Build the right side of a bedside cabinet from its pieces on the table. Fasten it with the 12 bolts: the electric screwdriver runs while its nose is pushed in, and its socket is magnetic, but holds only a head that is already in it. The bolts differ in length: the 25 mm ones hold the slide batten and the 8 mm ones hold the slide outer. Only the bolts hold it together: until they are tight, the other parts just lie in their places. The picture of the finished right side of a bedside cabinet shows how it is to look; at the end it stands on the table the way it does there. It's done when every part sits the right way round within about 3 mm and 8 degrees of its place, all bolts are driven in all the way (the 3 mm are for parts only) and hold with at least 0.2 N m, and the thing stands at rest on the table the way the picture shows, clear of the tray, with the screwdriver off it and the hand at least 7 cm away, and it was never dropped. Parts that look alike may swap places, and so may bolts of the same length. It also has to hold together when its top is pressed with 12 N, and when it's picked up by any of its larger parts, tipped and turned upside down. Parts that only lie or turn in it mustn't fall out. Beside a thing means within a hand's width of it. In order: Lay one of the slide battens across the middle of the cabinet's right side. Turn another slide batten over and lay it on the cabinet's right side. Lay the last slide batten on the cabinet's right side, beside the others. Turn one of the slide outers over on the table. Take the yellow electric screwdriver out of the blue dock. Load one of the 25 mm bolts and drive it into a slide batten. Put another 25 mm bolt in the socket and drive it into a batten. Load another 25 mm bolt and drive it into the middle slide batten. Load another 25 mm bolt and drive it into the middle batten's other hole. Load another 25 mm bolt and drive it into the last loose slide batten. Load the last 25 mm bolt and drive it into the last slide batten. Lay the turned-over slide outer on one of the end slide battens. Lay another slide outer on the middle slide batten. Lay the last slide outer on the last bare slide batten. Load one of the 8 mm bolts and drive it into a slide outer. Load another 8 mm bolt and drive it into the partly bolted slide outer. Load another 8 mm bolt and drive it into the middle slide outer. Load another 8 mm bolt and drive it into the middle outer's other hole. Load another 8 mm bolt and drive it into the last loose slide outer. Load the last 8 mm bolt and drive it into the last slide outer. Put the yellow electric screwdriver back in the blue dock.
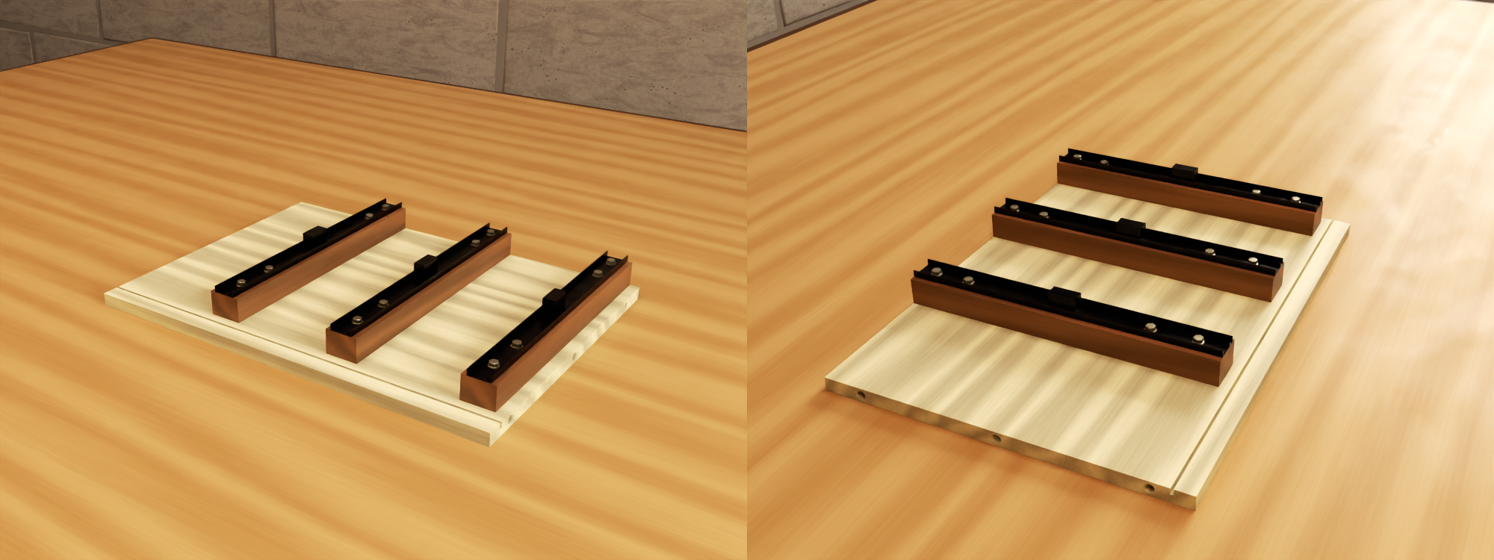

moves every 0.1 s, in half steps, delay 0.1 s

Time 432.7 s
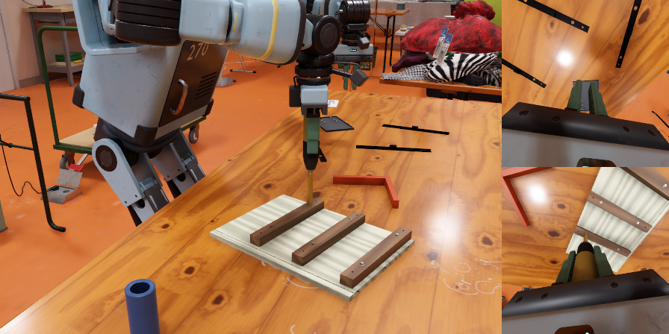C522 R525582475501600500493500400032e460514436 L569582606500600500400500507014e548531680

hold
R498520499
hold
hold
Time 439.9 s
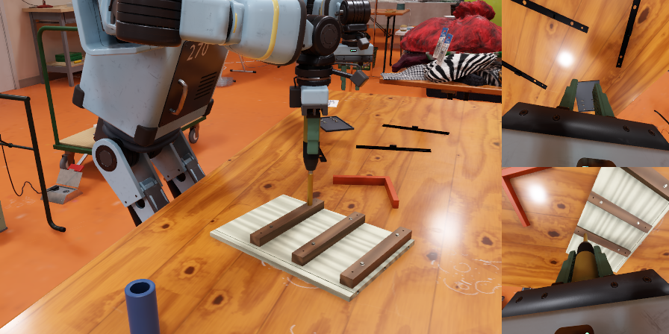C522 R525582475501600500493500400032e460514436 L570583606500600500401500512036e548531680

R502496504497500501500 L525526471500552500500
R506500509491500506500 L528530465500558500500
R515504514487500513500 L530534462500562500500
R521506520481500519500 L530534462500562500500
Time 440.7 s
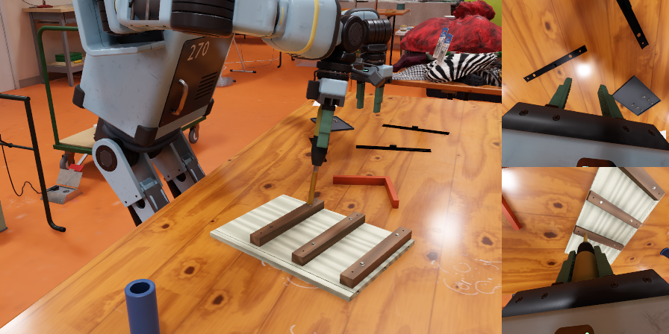C522 R532583482480596478495476403032e485512450 L582596590499600500448499585050e558539661

R512492514487500511500 L530528462499564497500
R505472508 L528530461501564498500
R497454501500500500500 L526528462500560500500
R486442489505500496500 L522524467498552499500
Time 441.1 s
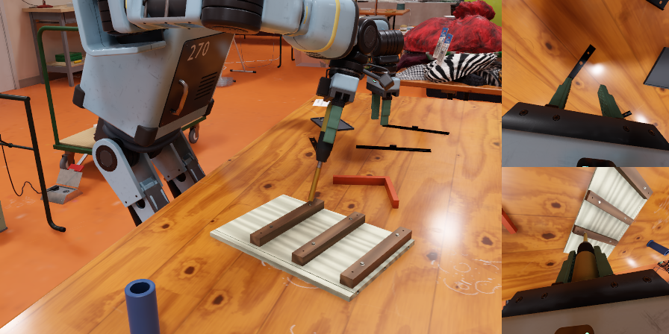C522 R534579484474592470497468405032e488509454 L589602581500600500493500600050e561540651

R470438477510502492500 L519520476498542499500
R451438466514502488500e416466442 L512514484500528500500
R438440460518502485500 L508506491500516500500
R436442459519502484500 L503502495
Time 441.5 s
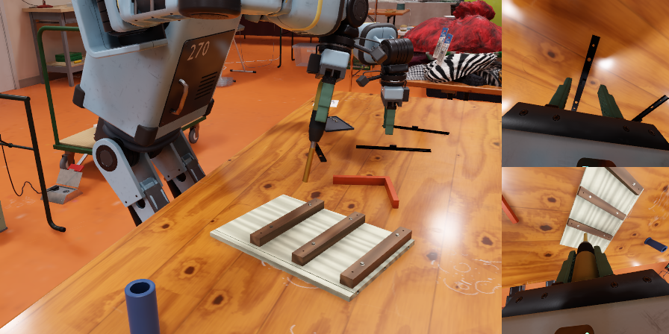C522 R527568480480595477494475403032e478504446 L592606577499600500518500598050e561541647

R436448459519502484500
R441442458519504484500
R447446461517504484500
R456458469514502488500
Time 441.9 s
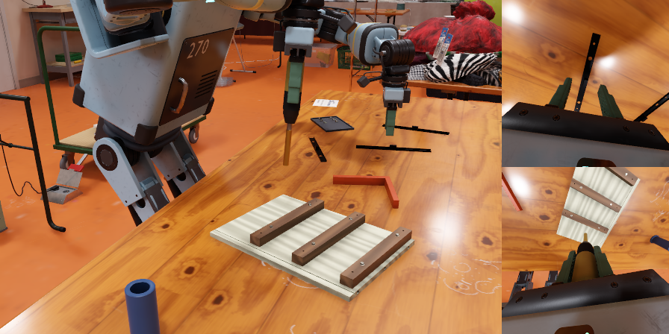C522 R514555470492599491490491401032e452502435 L593606576500600500521500598050e561541646

R470468477510500492500
R480480486505500496500
R490488494504500498500
R495494497
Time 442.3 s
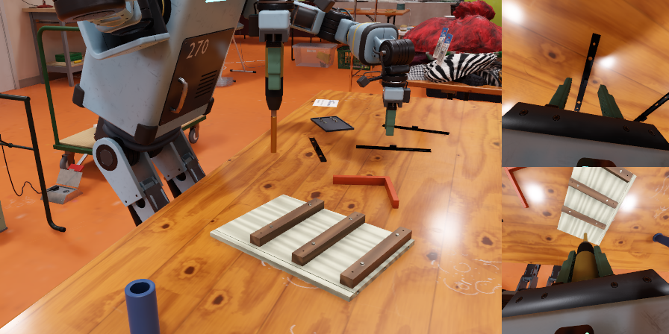C522 R506548465500600499489499401032e438503432 L593606576500600500521500598050e561541646

hold
hold
hold
hold
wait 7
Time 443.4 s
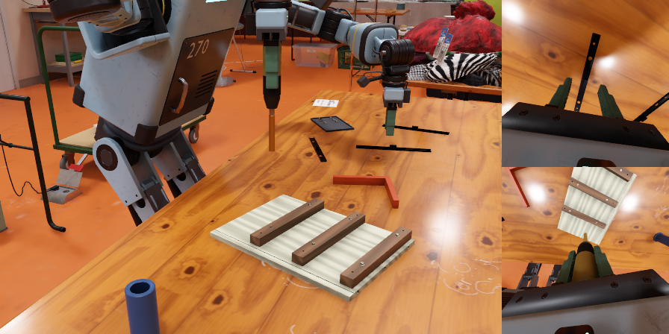C522 R506548465500600500489500401032e436503432 L593606576500600500521500598050e561541646

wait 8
L499506502500500500486
L501518503
L501530503
L501534503500502500500
L502532501
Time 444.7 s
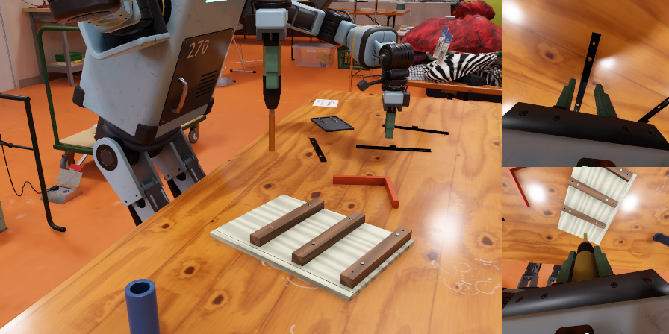C522 R506548465500600500489500401032e436503432 L593610576500600500521500598036e561542646

L502530501
L500528500
L501522498
L499514497
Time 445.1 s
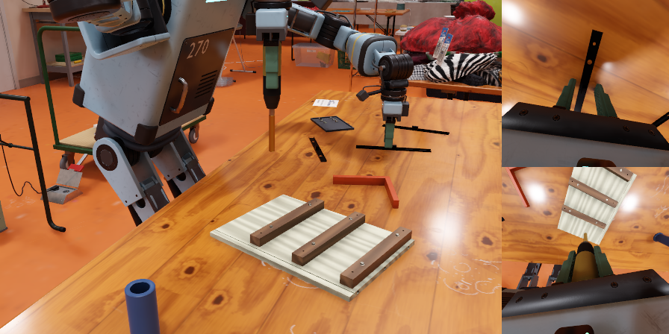C522 R506548465500600500489500401032e436503432 L593617577499600500522500598036e560545644

hold
L499502502
L500500500500500500464
L500500500
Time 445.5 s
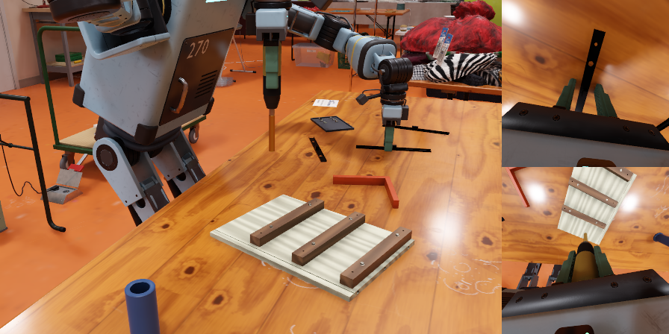C522 R506548465500600500489500401032e436503432 L593619576500600500522500598036e560546644

L500500500
hold
hold
hold
hold
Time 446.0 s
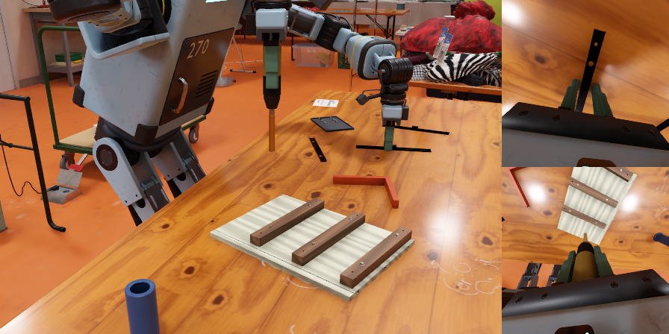C522 R506548465500600500489500401032e436503432 L593619576500600500522500598019e560546644

hold
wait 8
L500496500
L500482500
L500464500
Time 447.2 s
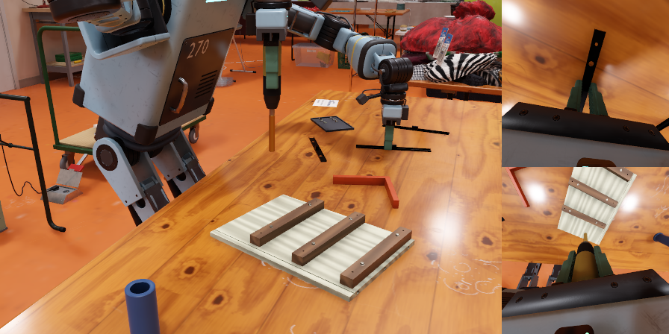C522 R506548465500600500489500401032e436503432 L593618576499600500522500598014e560546644

L501442498500498500500
L497432486500488500500
L488442462500472500500
L482462438502456501500
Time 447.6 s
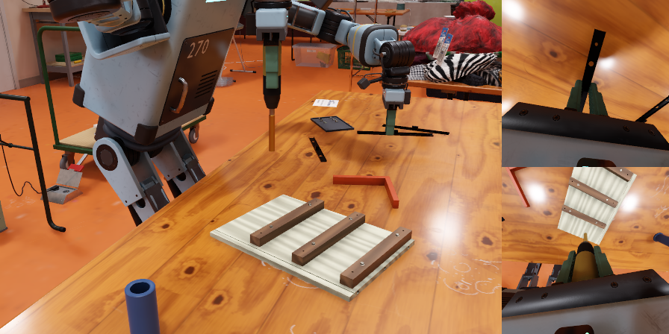C522 R506548465500600500489500401032e436503432 L592605573500600500512500599014e562541644

L480482420502444501500
L478494412500438500500
L478496412498438499500
L477494414498438499500
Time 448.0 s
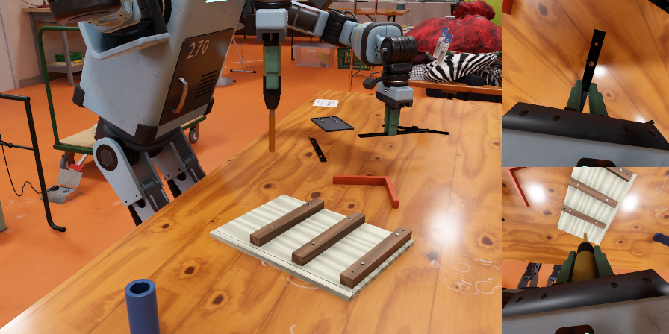C522 R506548465500600500489500401032e436503432 L588602557499600500473500596014e563542632

L479496419500440500500
L481498428500446500500
L484500441500456500500
L488500458499470497500
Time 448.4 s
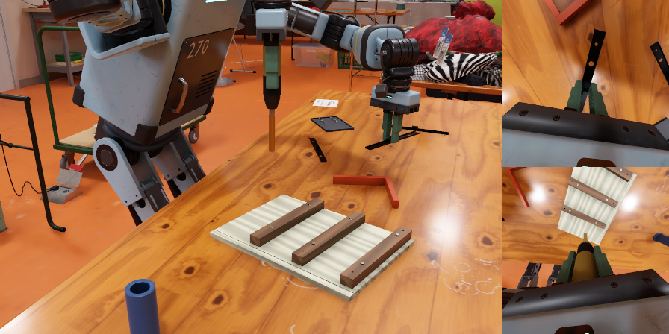C522 R506548464500600500489500401032e436503432 L583601539499600500433499574014e561543613

L492500474499482497500
L497500486500490500500
L499500495
L498500499500498500500
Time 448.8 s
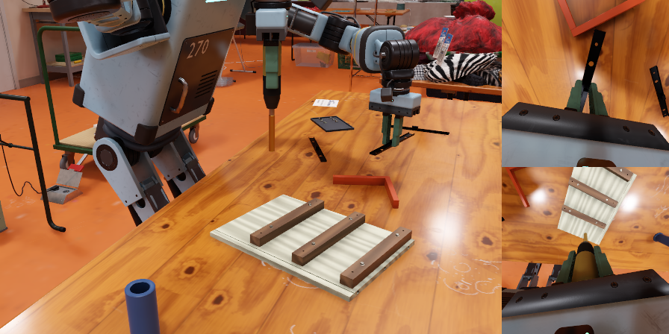C522 R506548465500600500489500401032e436503432 L582601535500600500427500568014e560544609

hold
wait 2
B500499500
B500497500
R500498500 B501494500
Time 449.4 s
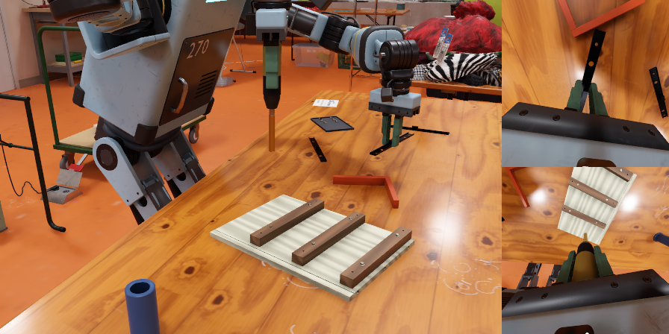C522 R505548464500600500489500401032e436503431 L582601535500600500426500567014e559544609

B501490500
B502487500
B502485500
B502482500
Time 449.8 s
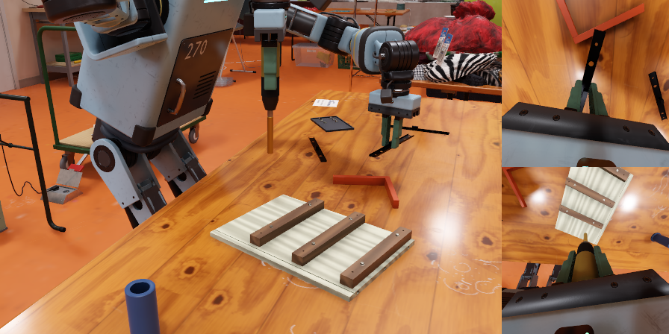C522 R504548460500600500489500401032e435503426 L580601530500600500426500567014e558544604

L500498500 B503479500
B503477500
B503475501
B503472501
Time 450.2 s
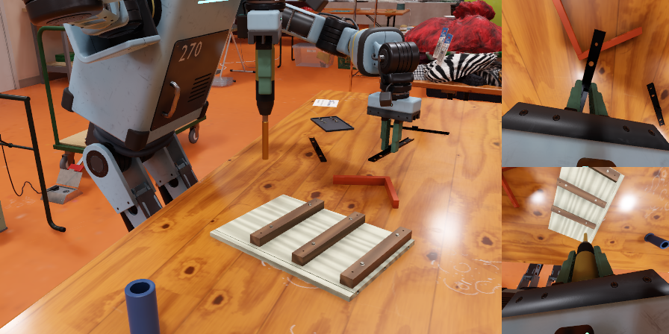C522 R502548452500600500489500401032e433503419 L578601523500600500426500567014e556544597

L500500500 B504470500
B504468500
B504466500
B504465500
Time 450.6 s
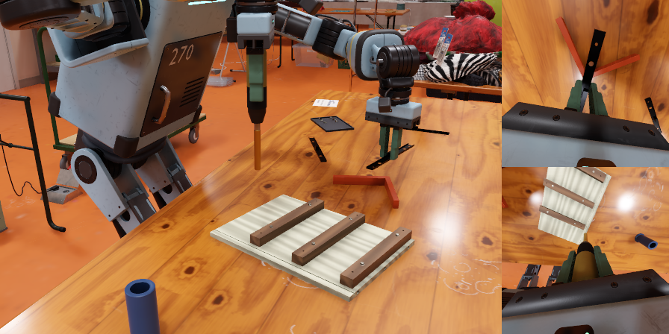C522 R497548438500600500489500401032e428503403 L574601509500600500426500567014e551544581

B505464500
B505462501
B505462501
B505461500
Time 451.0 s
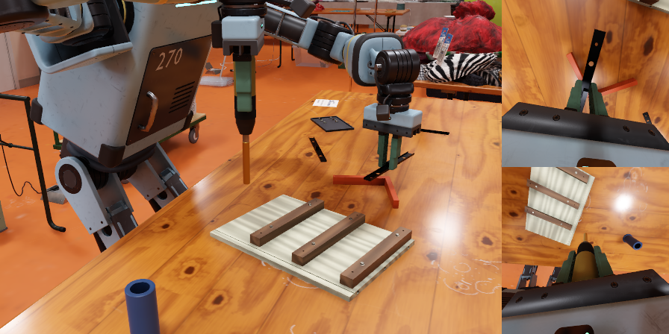C522 R493548425500600500489500401032e424503392 L569601495500600500426500567014e547544569

B505461500
B505461500
B505461500
B505461501
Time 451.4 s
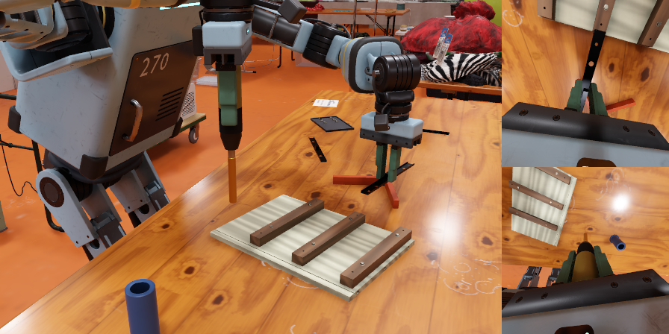C522 R488548408500600500489500401032e419503375 L564601479500600500426500567014e542544553

B505461501
B504462500
B504463500
B504465500
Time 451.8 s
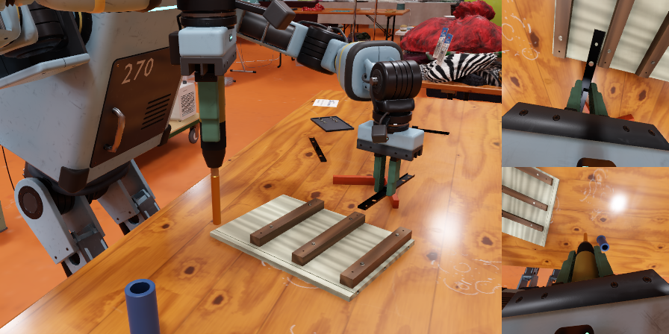C522 R483548392500600500489500401032e414503359 L559601463500600500426500567014e537544537

B505466500
B504468500
B504469501
B504471501
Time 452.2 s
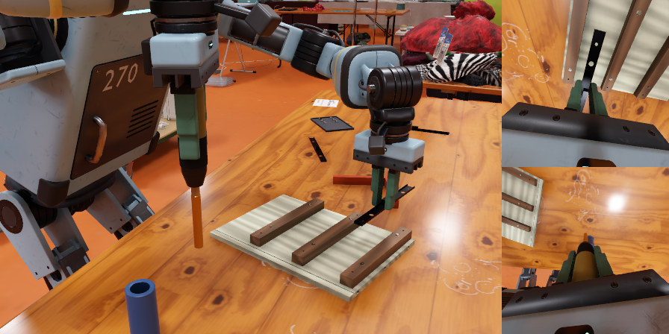C522 R479548378500600500489500401032e410503345 L555601448500600500426500567014e532544522

B503474500
B503477500
B503479500
B502481500
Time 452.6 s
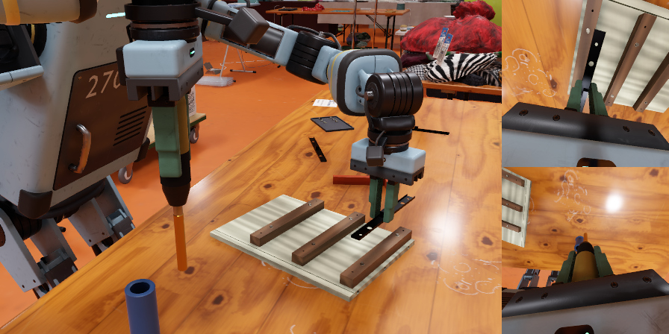C522 R475548367500600500490500401032e407503333 L551601437500600500426500567014e529544511

B502484500
B502487500
B501490500
B501492500
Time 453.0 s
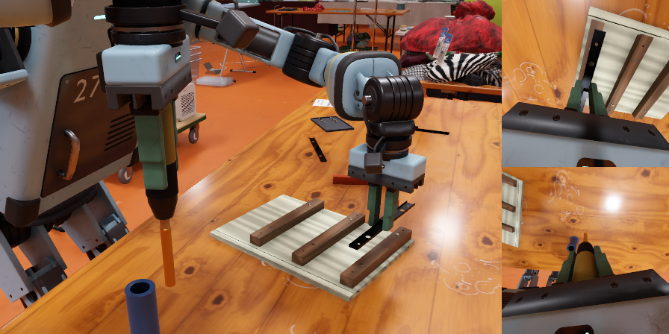C522 R473548360500600500490500401032e405503327 L549601430500600500426500567014e527544504

hold
hold
hold
hold
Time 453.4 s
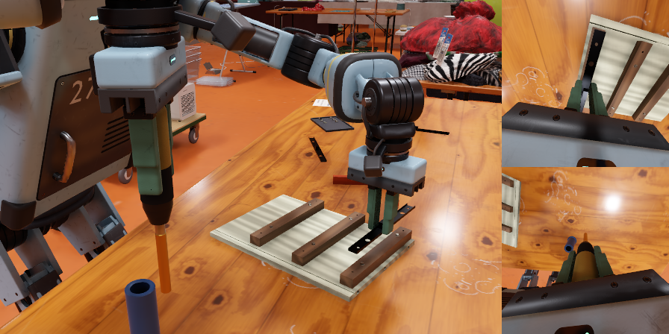C522 R473548357500600500490500401032e404503325 L549601428500600500426500567014e526544502

hold
hold
hold
hold
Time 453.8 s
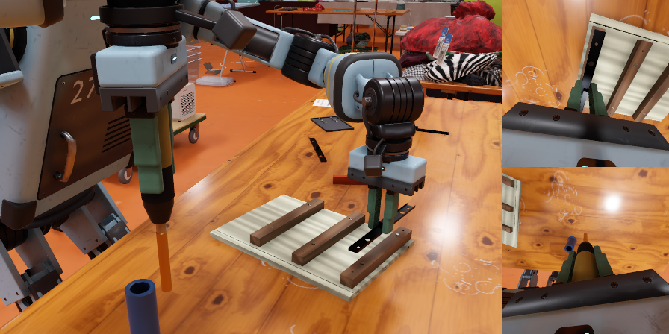C522 R473548358500600500490500401032e404503325 L549601429500600500426500567014e526544502

hold
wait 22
L498506499
L492520493
L489532491499502502500
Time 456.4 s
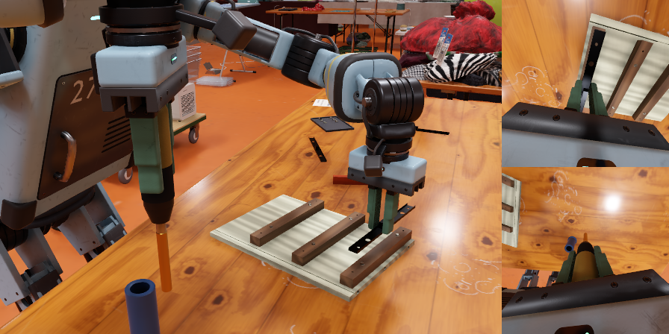C522 R473548358500600500490500401032e404503325 L548602428500600500426500567014e525544502

L494532494
L499524497
hold
hold
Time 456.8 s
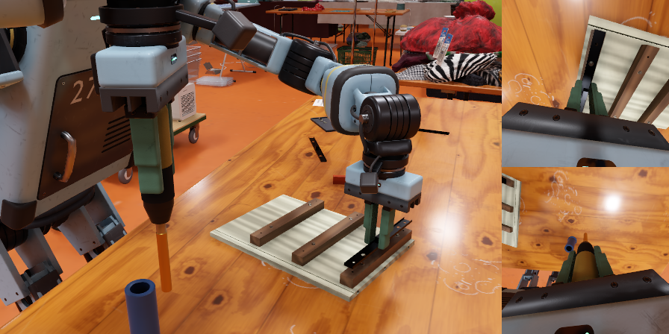C522 R473548358500600500490500401032e404503325 L547608427499600500426500568014e524547501

hold
hold
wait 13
L499504502
L497510501
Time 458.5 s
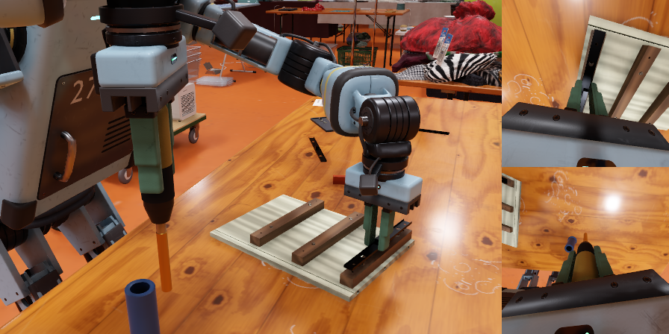C522 R473548358500600500490500401032e404503325 L547609427499600499426500568014e524547501

L497514501
L499512502
L500508500501500498500
L500508500
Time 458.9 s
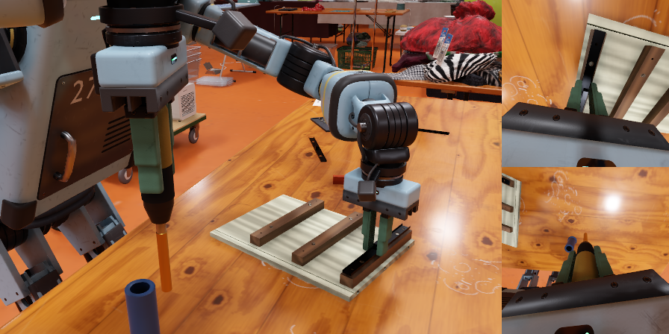C522 R473548358500600500490500401032e404503325 L547611427499600500426500568014e524548501

L500506500
L503504499
hold
L500502504
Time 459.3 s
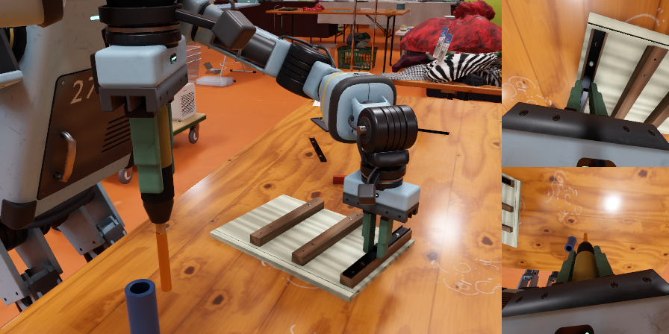C522 R473548358500600500490500401032e404503325 L547612427500600500426500568014e524548500

L498502503
L503502499
hold
L497502501
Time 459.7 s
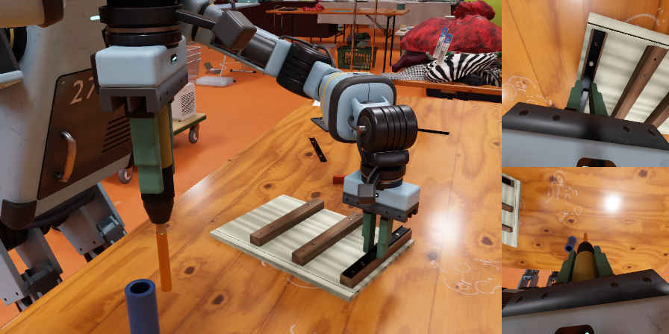C522 R473548358500600500490500401032e404503325 L547612427500600500426500568014e524548500

hold
L502502497
hold
L496502500
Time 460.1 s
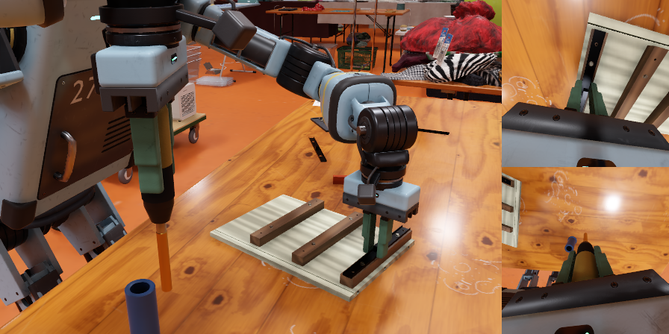C522 R473548358500600500490500401032e404503325 L547612427500600500426500568014e524548500

hold
L501502498
L505502496
hold
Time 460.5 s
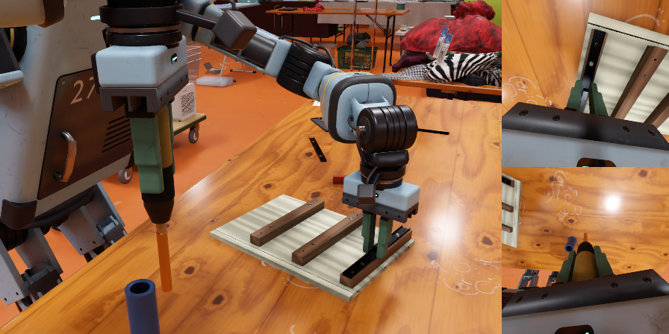C522 R473548358500600500490500401032e404503325 L547612427500600500426500568014e524548500

hold
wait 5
L502504497498500499521
hold
hold
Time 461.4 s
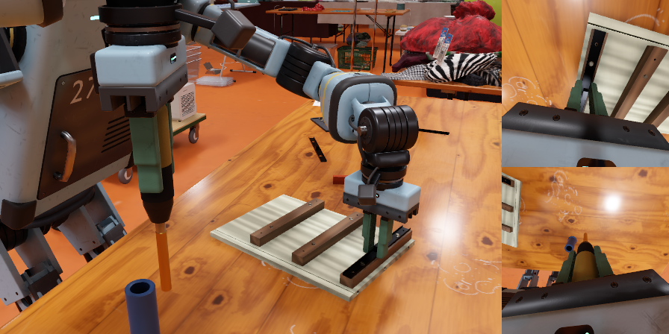C522 R473548358500600500490500401032e404503325 L547612427500600500426500568023e523548500

hold
L500496500
L499486502
L499472502
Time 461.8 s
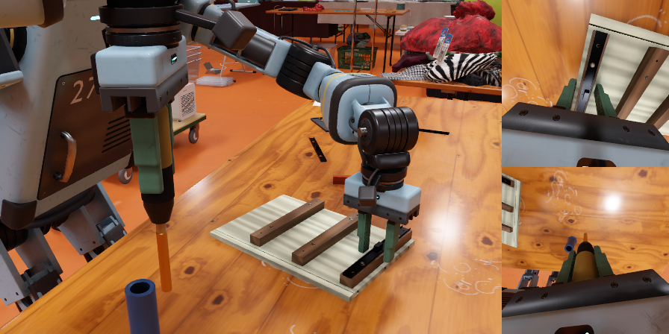C522 R473548358500600500489500401032e404503325 L547612427500600500426500568035e524548500

L499460502
L496454502
L496464502
L499476502
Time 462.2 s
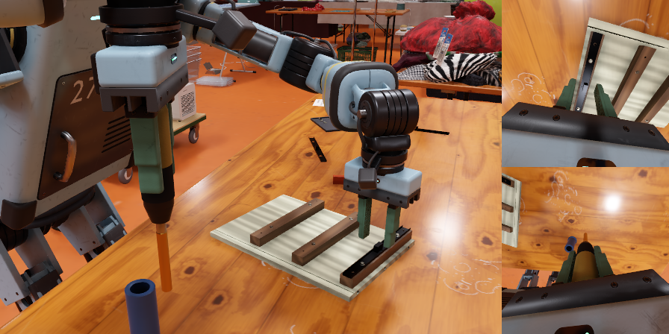C522 R473548358500600500490500401032e404503325 L547604427500600500426500568035e525545501

L500488500
hold
hold
hold
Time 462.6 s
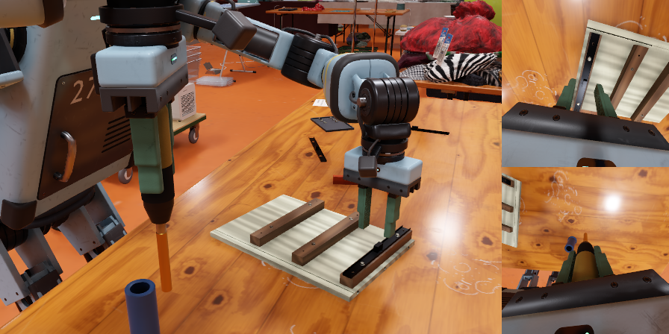C522 R473548358500600500490500401032e404503325 L547601427500600500426500568035e526544502

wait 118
L501494503
L501480505500498500500
L509470517500492500514
L517474541500478500500
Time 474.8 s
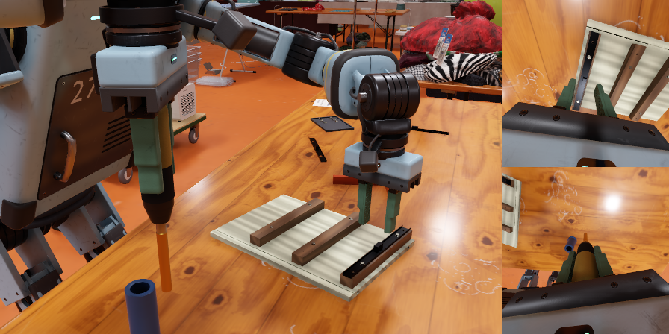C522 R473548358500600500490500401032e404503325 L547598429500600500425500566036e527542503

L527486568500462500500
L533500585500452500500
L536508592500448500500
L536508594500446500500
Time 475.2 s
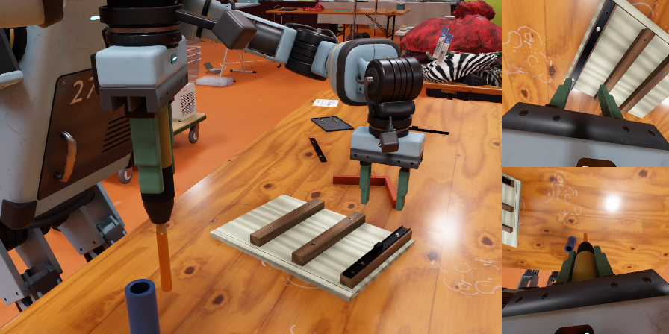C522 R473548358500600500490500401032e404503325 L554597446500600500407500537049e529543519

L537508593500446500500
L538508591500448500500
L535508582500454500500
L530506567500460500500
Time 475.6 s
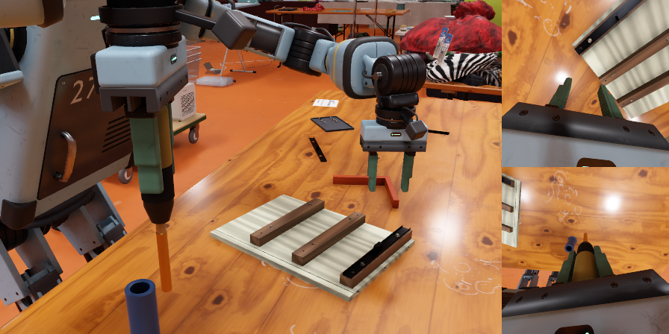C522 R473548358500600500490500401032e404503325 L561598463501600499400501503049e528543531

L525506552502470501500
L517504541502478501500
L516502540500478500500
L519504549500474500500
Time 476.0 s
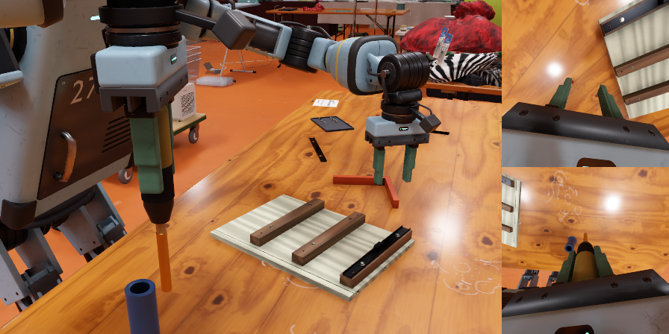C522 R473548358500600500489500401032e404503325 L566599474500600500402500482049e526543540

L525508567500466500500
L530510581500456500500
L536508592500450500500
L538508595500446500500
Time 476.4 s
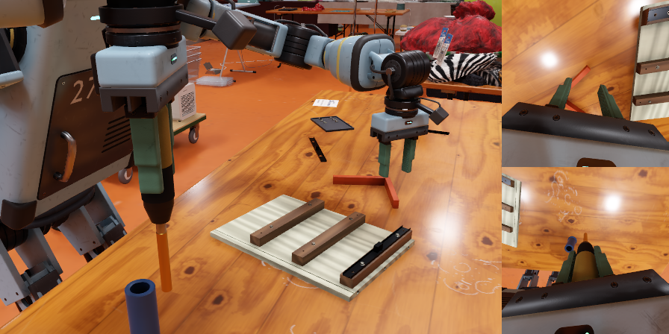C522 R473548358500600500490500401032e404503325 L572601489500600500411500454049e524543548

L540508597500446500500
L537506593500448500500
L532506582500454500500
L528504566501464498500
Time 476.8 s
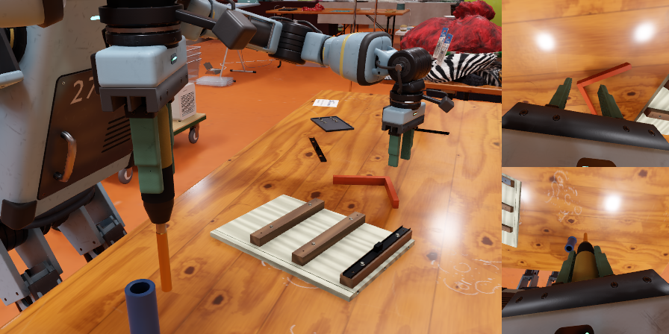C522 R473548358500600500490500401032e404503325 L580602510500600500436500423049e521542557

L520504547501474498500
L513504529500482500500
L507502516500490500500
L503500507
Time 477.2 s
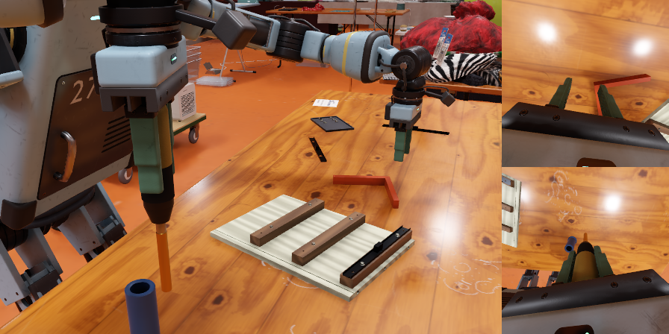C522 R473548358500600500489500401032e404503325 L584603519500600500451500413049e519541560

L501500503
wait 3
B500501500
B500503500
B500507500
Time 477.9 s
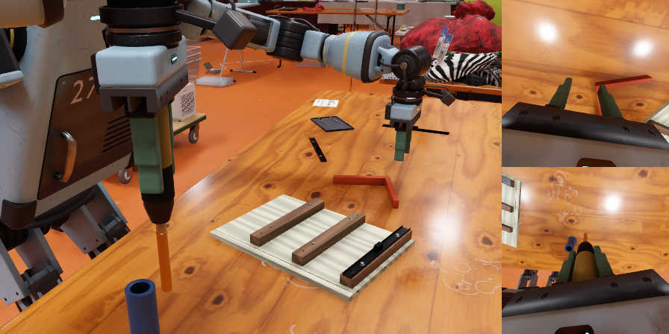C522 R473548358500600500490500401032e404503325 L585603520500600500451500413049e519541561

B500510500
B500513500
B500516500
B499518500
